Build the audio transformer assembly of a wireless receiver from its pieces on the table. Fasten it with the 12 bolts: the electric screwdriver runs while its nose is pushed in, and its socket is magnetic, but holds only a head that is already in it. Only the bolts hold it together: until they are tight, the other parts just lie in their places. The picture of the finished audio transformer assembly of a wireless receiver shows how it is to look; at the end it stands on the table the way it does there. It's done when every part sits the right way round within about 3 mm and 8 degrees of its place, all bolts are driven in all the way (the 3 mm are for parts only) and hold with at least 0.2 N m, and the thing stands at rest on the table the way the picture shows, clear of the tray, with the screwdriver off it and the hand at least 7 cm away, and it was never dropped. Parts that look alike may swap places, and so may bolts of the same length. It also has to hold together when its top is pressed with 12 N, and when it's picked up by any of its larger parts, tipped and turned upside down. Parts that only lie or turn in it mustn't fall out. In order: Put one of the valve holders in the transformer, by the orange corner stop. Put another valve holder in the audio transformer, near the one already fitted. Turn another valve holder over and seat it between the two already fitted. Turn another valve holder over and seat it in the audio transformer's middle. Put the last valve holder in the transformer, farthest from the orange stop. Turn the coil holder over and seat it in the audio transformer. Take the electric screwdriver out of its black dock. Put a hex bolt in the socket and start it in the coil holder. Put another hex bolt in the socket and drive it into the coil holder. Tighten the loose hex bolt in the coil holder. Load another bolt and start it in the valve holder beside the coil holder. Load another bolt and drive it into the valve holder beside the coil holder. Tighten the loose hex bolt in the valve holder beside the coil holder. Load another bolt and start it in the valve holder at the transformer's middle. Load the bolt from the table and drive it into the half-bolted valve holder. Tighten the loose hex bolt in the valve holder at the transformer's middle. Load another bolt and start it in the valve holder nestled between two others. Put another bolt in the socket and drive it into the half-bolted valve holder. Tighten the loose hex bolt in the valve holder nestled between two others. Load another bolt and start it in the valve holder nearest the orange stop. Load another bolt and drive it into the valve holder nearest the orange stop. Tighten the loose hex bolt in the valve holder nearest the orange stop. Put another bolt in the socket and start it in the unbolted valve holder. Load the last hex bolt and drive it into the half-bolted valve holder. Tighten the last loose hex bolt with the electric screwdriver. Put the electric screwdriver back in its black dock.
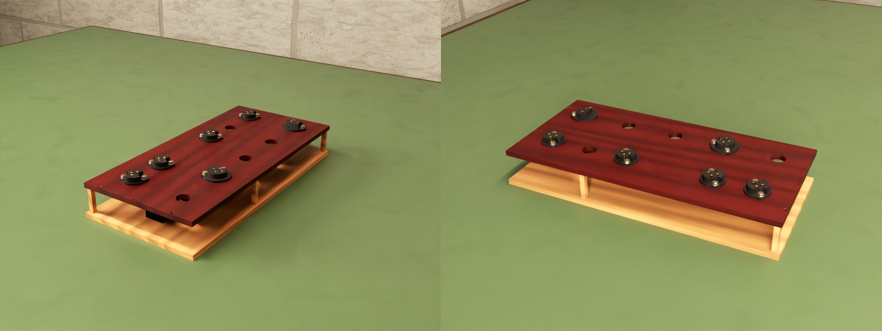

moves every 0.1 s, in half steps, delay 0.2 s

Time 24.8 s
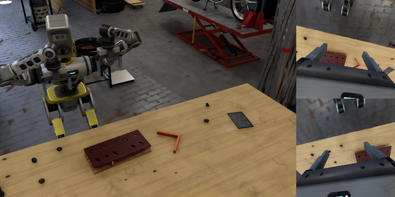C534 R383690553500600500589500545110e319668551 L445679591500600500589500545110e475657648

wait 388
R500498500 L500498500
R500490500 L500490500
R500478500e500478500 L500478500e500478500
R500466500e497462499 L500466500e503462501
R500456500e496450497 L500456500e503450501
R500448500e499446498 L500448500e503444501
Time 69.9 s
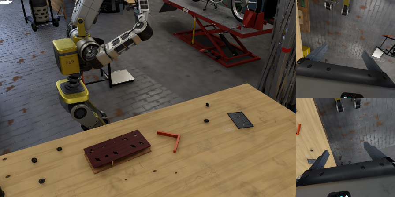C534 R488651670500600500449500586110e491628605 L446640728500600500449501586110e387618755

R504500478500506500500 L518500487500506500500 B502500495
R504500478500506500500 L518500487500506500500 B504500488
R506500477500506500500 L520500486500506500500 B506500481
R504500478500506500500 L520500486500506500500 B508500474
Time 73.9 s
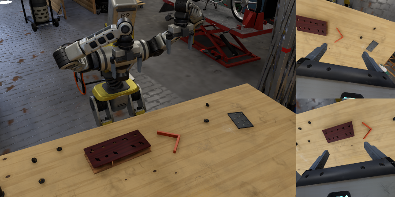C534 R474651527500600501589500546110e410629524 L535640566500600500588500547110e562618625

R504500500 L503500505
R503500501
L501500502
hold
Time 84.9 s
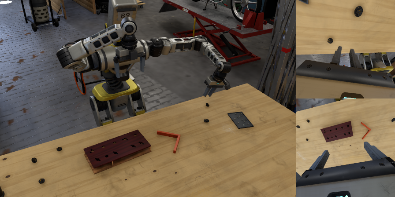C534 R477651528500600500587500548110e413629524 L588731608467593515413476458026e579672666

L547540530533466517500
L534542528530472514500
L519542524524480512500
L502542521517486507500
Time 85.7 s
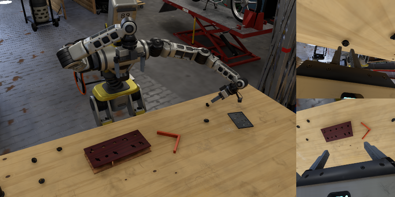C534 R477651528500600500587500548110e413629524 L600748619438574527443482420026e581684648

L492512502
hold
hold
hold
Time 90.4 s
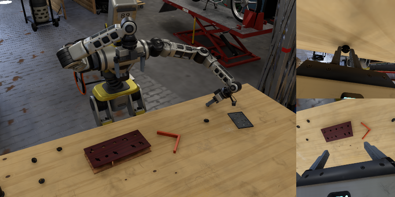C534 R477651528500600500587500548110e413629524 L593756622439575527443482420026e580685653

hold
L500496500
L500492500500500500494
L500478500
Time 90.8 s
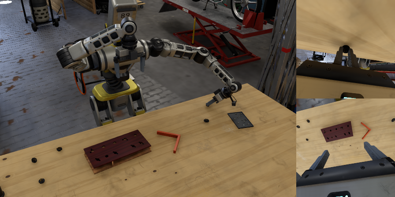C534 R477651528500600500587500548110e413629524 L593756622439575527443482420017e580685653

L500462500
L496446496499502498500
L487438487497504499500
L471444474493508499500
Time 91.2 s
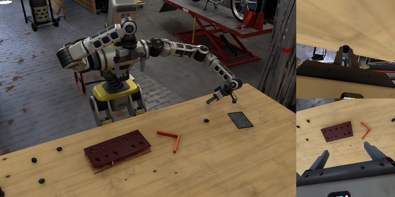C534 R477651528500600500587500548110e413629524 L593752622439575526443482420017e580683655

L458456461487512497500
L443472448482516496500
L432486440480520496500
L427492436479522495500
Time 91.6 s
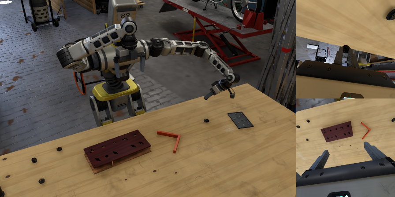C534 R477651528500600500587500548110e413629524 L586739615444579525437479426017e580678660

L427494429479522495500e504500482
L424496429479524493500
L422498429479524493500
L420498430479524495500
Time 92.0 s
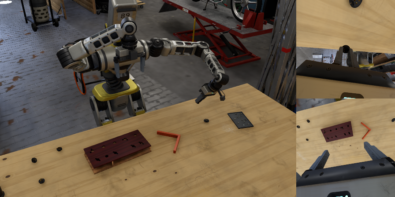C534 R477651528500600500587500548110e413629524 L570737601451585522424471442017e580677658

L420494430481526494500
L425496430482526491500
L429500430482526491500
L431500429483526493500
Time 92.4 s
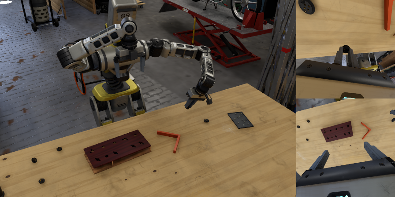C534 R477651528500600500587500548110e413629524 L553737585460590518413469462017e581680649

L430498428483528493500
L428498429484528490500
L427496429486528489500
L427496429486528489500
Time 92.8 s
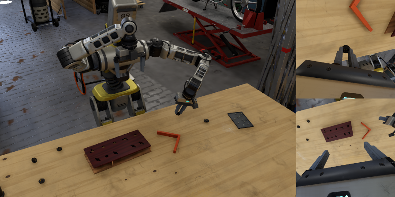C534 R477651528500600500587500548110e413629524 L537737570469594514405472485017e580685632

L427496429486528489500e463498409
L425496430486528489500
L426494428488528490500
L426494428490528489500
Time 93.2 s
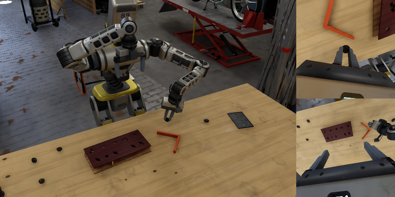C534 R477651528500600500587500548110e413629524 L521736554480598509403479508017e573687612

L427492427487528488500
L427496429487528488500
L429500430490528489500
L435506437492526488500
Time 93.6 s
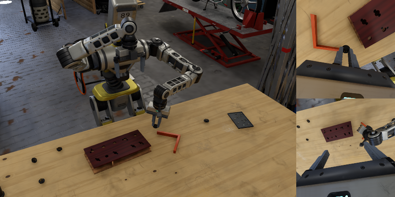C534 R477651528500600500587500548110e413628524 L505734538490599505405489530017e560685592

L444510446493522490500
L458520461495516494500
L473530473497510495500
L487536487499506498500
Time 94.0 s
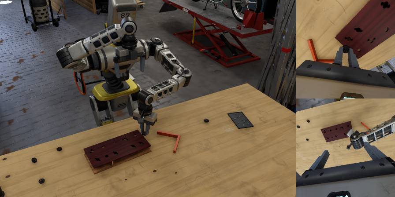C534 R477651528500600500587500548110e413628524 L492736525498600501412498547017e543683578

L495532494
L500524500
L498516501
L500508500
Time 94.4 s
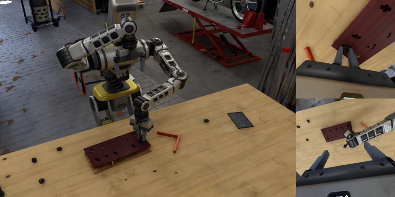C534 R477651528500600500587500548110e413628524 L489743523500600500414500551017e537685576

L500504500
hold
hold
hold
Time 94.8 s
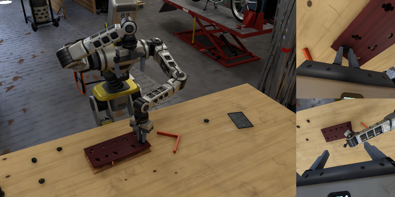C534 R477651528500600500587500548110e413628524 L489745523500600500414500551017e537686576

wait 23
L498500501
L497504499
L496506500
L498508501
L500510500
L500512500
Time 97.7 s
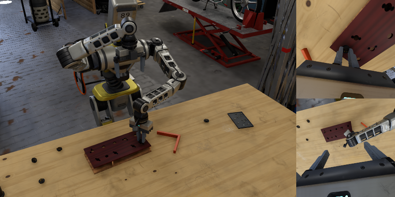C534 R477651528500600500587500548110e413628524 L488746523500600500414500551017e537686576

L500510500
L500506500
L500504500
hold
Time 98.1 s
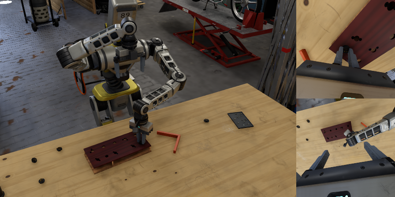C534 R477651528500600500587500548110e413628524 L488748523500600500414500551017e536687576

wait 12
L501500502
hold
hold
hold
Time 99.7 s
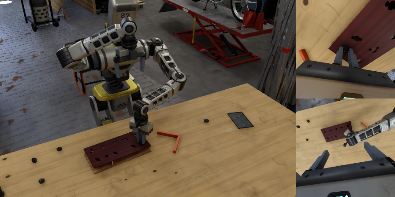C534 R477651528500600500587500548110e413628524 L488748523500600500414500551017e536688576

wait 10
L500500500500500500515
L500500500500500500508
hold
hold
hold
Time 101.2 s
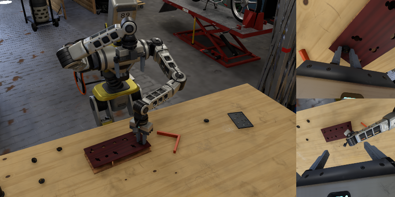C534 R477651528500600500587500548110e413628524 L488748523500600500414500551025e537688577

L500498500
L500492500
L501478502
L504466503
L509456504500498500500
L518452509500496500509
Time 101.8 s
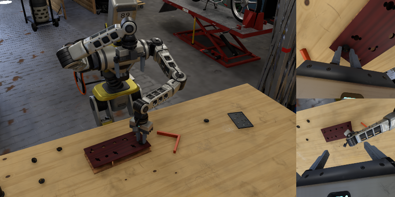C534 R477651528500600500587500548110e413628524 L488746523500600500414500551025e537686576

L535458521500490500500
L552470532500486500500
L570488541500482500500
L582502548502478499500
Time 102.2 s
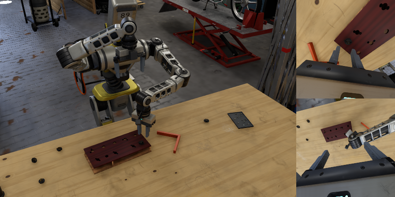C534 R477651528500600500587500548110e413628524 L493736525500600500412500547034e543682578

L589506552502476499500
L590504551500476500500
L590504551500476500500
L590506553503476501500
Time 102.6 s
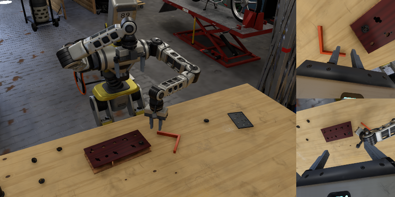C534 R477651528500600500587500548110e413628524 L510735535500600500406500533034e558682589

L590506555503476501500
L590504558502476499500
L589502556500476500500
L588502554500476500500
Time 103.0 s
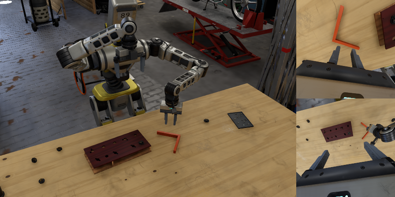C534 R477651528500600500587500548110e413628524 L529736547500600500401500515034e572682606

L590504553502476499500
L592506554502476499500
L593506556500476500500
L594506558499476498500
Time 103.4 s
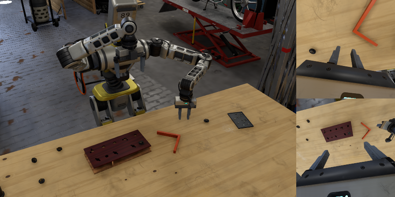C534 R477651528500600500587500548110e413628524 L549737559500600500400500497034e579681625

L592508554501476497500
L588510545502478499500
L577518542500480500500
L564526537500484500500
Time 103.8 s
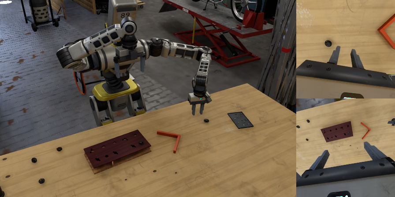C534 R477651528500600500587500548110e413628524 L569738572501600500402501479034e582678643

L545536527500488500500
L528542515500492500500
L512544505
L501540502
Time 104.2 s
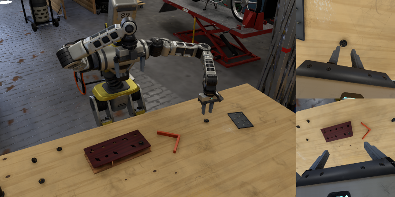C534 R477651528500600500587500548110e413628524 L583744580500600500406500467034e582678651

L498528501
L500516500
hold
L497502499
